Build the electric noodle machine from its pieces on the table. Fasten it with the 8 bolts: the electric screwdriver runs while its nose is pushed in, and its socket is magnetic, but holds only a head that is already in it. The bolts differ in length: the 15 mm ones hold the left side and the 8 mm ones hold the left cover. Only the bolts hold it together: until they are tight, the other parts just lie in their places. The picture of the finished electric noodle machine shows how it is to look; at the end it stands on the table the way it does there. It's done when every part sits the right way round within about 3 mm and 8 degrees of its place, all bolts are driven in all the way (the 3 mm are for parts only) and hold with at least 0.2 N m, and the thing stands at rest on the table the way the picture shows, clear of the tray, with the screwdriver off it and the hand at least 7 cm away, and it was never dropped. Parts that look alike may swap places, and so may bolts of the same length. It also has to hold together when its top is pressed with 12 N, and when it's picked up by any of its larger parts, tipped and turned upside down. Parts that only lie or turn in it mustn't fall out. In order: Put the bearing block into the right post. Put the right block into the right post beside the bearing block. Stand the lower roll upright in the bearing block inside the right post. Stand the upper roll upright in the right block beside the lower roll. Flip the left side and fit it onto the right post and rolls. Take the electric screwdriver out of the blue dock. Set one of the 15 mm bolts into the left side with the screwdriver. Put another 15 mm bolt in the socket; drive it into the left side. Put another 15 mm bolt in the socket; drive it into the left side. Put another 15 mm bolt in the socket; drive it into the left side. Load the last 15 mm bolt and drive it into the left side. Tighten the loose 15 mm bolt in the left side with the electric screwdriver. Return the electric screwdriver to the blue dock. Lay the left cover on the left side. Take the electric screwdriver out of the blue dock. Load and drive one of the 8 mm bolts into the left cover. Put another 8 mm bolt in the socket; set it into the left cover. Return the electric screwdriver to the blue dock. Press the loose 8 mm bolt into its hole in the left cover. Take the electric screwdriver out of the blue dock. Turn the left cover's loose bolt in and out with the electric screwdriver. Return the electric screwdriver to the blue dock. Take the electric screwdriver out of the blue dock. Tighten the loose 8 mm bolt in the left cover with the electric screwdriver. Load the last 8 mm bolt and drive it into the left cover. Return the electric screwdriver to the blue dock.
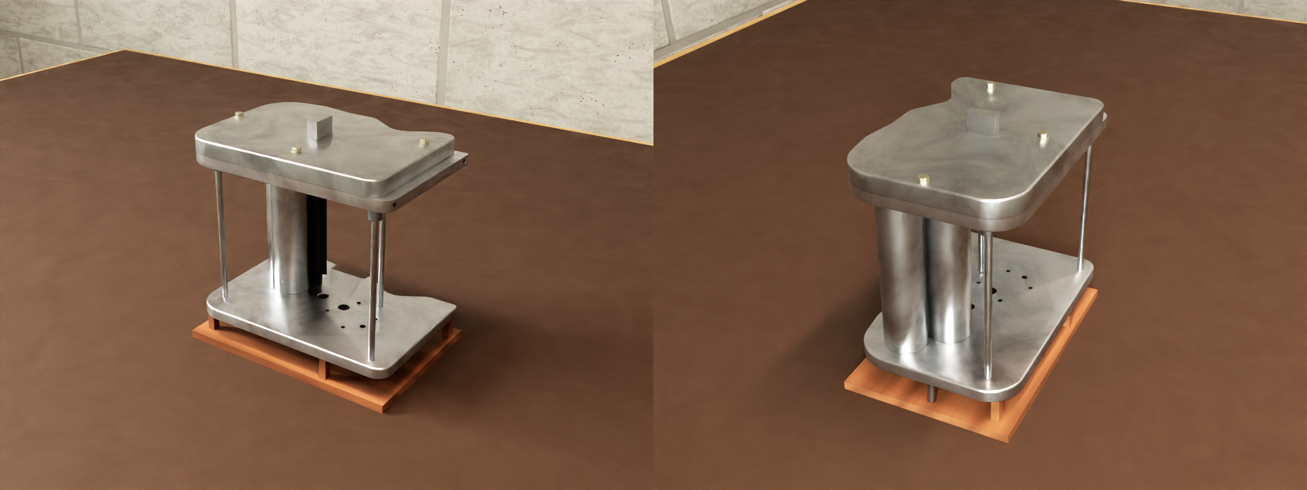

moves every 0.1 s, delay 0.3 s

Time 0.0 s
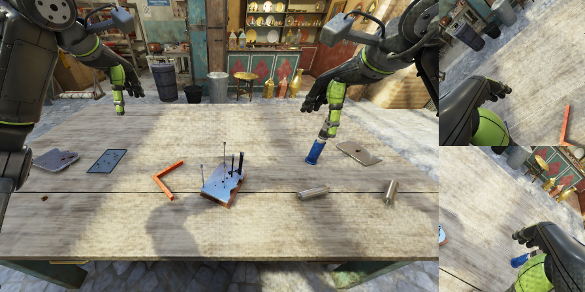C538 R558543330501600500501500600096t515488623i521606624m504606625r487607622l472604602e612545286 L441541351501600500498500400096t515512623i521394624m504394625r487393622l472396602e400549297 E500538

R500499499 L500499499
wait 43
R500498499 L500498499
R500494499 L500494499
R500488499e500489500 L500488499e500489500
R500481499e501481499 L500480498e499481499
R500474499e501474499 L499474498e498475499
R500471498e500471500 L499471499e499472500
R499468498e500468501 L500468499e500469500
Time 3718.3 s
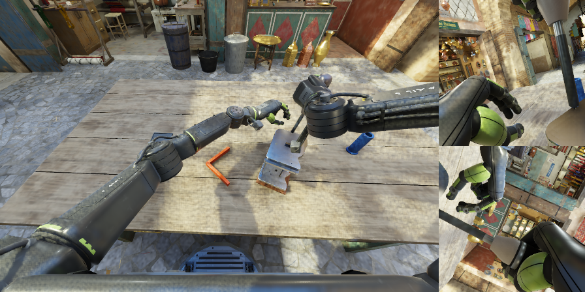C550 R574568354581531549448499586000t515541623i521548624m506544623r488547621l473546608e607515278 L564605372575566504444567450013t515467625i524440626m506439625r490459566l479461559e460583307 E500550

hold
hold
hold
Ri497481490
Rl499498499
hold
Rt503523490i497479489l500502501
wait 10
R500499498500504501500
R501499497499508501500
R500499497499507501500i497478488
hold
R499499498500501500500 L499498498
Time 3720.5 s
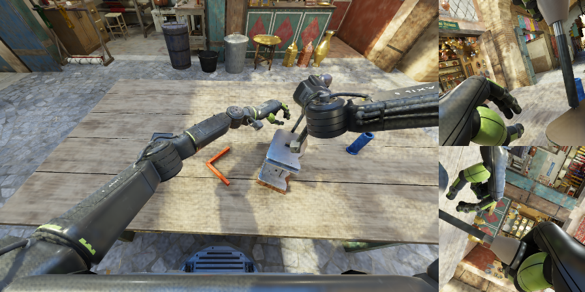C550 R575568354582531548450499587000t515541623i521549625m506544623r488547621l472548608e607515279 L564605372575566504444567450013t515467625i524440626m506439625r490459566l479461559e460583307 E500550

Ri497479488
hold
hold
hold
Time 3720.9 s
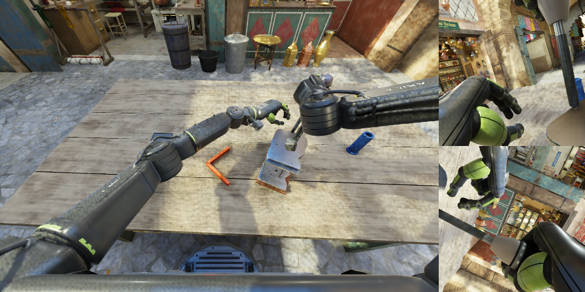C550 R575568353585532542456499590000t516541623i521549625m506544623r488547621l472548608e605514281 L564605372575566504444567450013t515467625i524440626m506439625r490459566l479461559e460583307 E500550

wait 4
R499499499500502500500
R500499498499506500500
R500499498499508500500
R499499498500506500500
hold
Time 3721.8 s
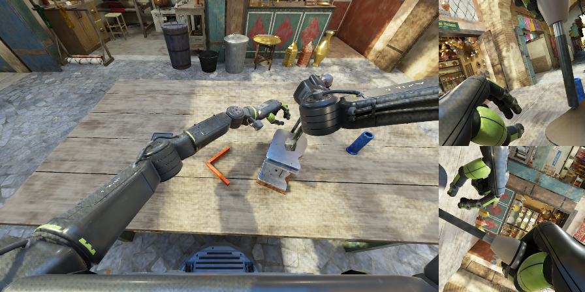C550 R575568353585532541456499590000t515541623i521548624m506544623r488547621l472548608e604514281 L564605372575566504444567450013t515467625i524440626m506439625r490459566l479461559e460583307 E500550

R499499499
hold
hold
hold
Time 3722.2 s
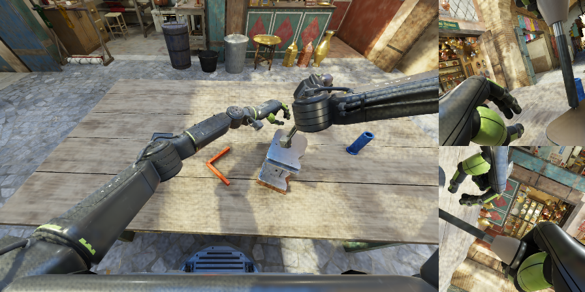C550 R576568352588532534464500593000t515541623i521548624m506544623r488547621l472548608e602513283 L564605372575566504444567450013t515467625i524440626m506439625r490459566l479461559e460583307 E500550

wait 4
R499499499500502500500
R500499498500506501500
R500499497499508501500
R499499497499506500500
hold
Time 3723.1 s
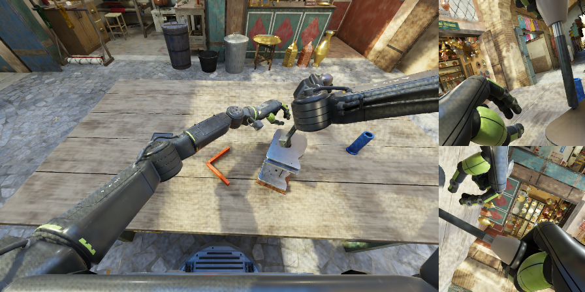C550 R576569352589533533466500594000t515541623i521548624m506544623r488547621l472548608e601513284 L564605372575566504444567450013t515467625i524440626m506439625r490459566l479461559e460583307 E500550

hold
hold
hold
hold
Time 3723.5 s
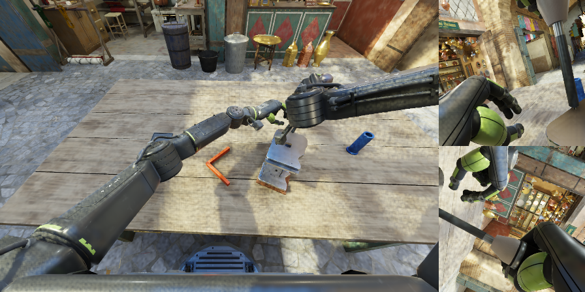C550 R576569351591533526472500596000t515541623i521548624m506544623r488547621l472548608e599513286 L564605372575566504444567450013t515467625i524440626m506439625r490459566l479461559e460583307 E500550

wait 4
R499499500500498500500
R498498501501492500500
R498498502501488499500
hold
R499499500500497500500
R498499499
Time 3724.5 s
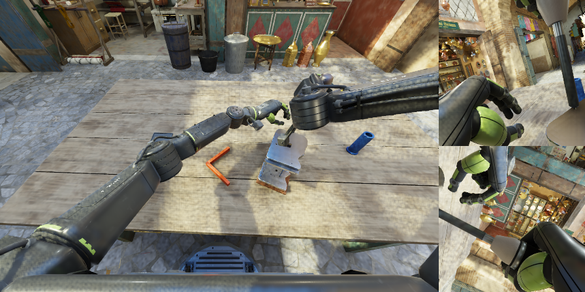C550 R576569352588533533465500594000t515541623i521548624m506544623r488547621l472548608e601513284 L564605372575566504444567450013t515467625i524440626m506439625r490459566l479461559e460583307 E500550

hold
hold
hold
hold
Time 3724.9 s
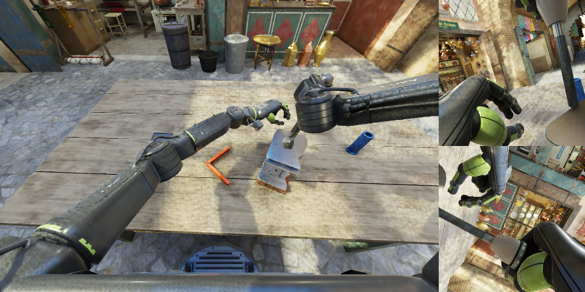C550 R576569353587532538460500592000t515541623i521548624m506544623r488547621l472548608e603514282 L564605372575566504444567450013t515467625i524440626m506439625r490459566l479461559e460583307 E500550

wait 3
R498498500500498500500
R498498501501491499500
R498498502501487499500
R498498500500491500500
hold
R498498499500499500500i497479488
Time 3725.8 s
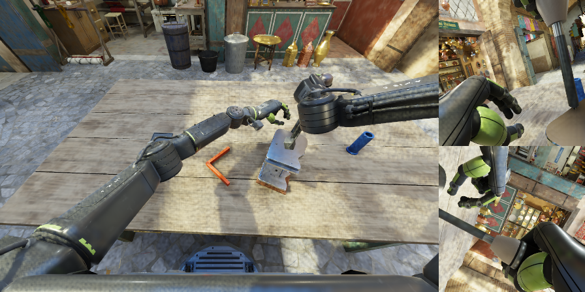C550 R575568354585532543455500589000t515541623i521548624m506544623r488547621l472548608e605514280 L564605372575566504444567450013t515467625i524440626m506439625r490459566l479461559e460583307 E500550

hold
R499498499
hold
hold
